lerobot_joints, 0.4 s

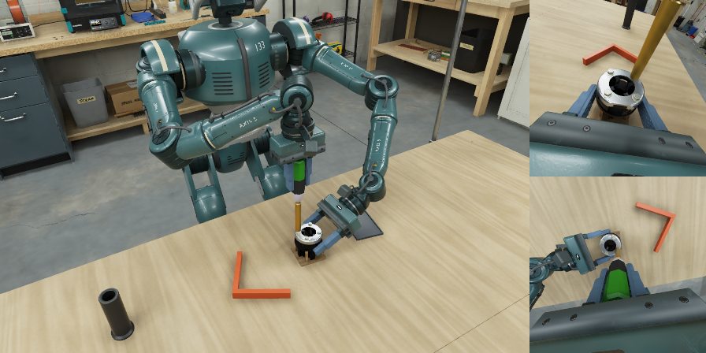R joints 76 11 -58 80 69 -115 60, 506 -47 222, 0 0 -100, -1 -100 0, 30. L joints 73 24 -107 67 -15 39 -101, 523 -23 47, 0 -89 -45, -100 0 0, 69. Torso joints 355. Base. Camera 1119 -418 721, -75 35 -56, 46 89 -5
{"right_j1.pos": 76.1, "right_j2.pos": 11.5, "right_j3.pos": -57.5, "right_j4.pos": 79.6, "right_j5.pos": 69.2, "right_j6.pos": -115.2, "right_j7.pos": 60.2, "right_grip.pos": 28, "left_j1.pos": 73.4, "left_j2.pos": 24.4, "left_j3.pos": -107.2, "left_j4.pos": 67.0, "left_j5.pos": -14.9, "left_j6.pos": 38.6, "left_j7.pos": -101.4, "left_grip.pos": 63, "t1.pos": 355.4, "forward.pos": 0.0, "left.pos": 0.0, "turn_left.pos": 0.0}

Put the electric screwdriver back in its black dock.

{"right_j1.pos": 83.7, "right_j2.pos": 13.2, "right_j3.pos": -63.7, "right_j4.pos": 78.1, "right_j5.pos": 78.0, "right_j6.pos": -112.5, "right_j7.pos": 62.0, "right_grip.pos": 9, "left_j1.pos": 74.4, "left_j2.pos": 24.8, "left_j3.pos": -107.7, "left_j4.pos": 68.1, "left_j5.pos": -15.1, "left_j6.pos": 38.1, "left_j7.pos": -100.5, "left_grip.pos": 50, "t1.pos": 347.4, "forward.pos": 0.0, "left.pos": 0.0, "turn_left.pos": 0.0}
